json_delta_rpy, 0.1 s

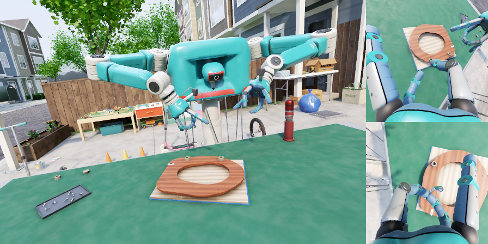R 388 -186 169, 0 51 -86, 58 -70 -41, 0, tips 0 -5 111, 85 0 118, 0 5 111, -75 0 122. L 424 33 219, 34 -66 -67, 0 -71 70, 23, tips 0 18 123, 96 0 108, 0 -18 123, -96 0 109. Base. Camera 1107 -313 382, -96 12 -25, 15 98 -12

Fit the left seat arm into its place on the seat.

{"right": {"position": {"x": 3.6, "y": 22.0, "z": 3.9}, "rotation": {"roll": 2.3, "pitch": 1.1, "yaw": -0.8}}, "left": {"position": {"x": 0.1, "y": -3.2, "z": -1.8}, "rotation": {"roll": -0.2, "pitch": -0.2, "yaw": -0.3}}}
